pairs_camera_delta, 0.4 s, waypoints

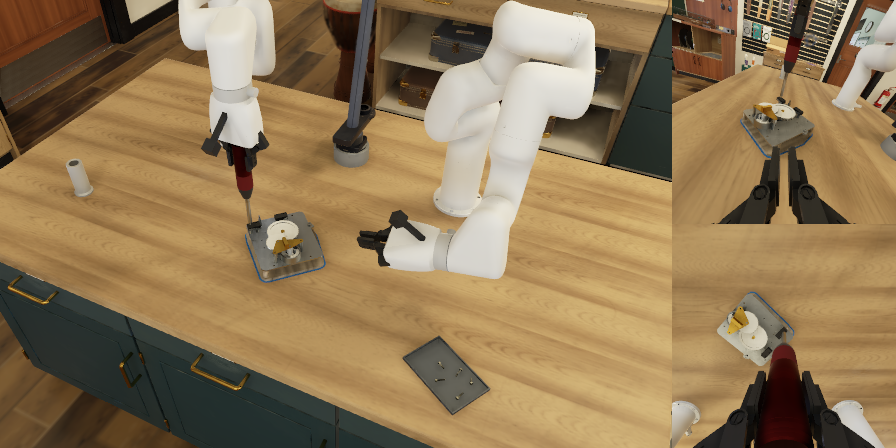R -199 -143 1220, -1 73 68, -91 -29 30, 36. L 73 35 1237, -90 -13 42, 35 -79 50, 8. Camera 1739, 0 -74 -68

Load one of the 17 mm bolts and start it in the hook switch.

R: position x=-1 y=-2 z=+3 rotation rx=-0.2 ry=+0.1 rz=-0.1 grip=-16 | L: position x=+0 y=+0 z=+0 grip=+1
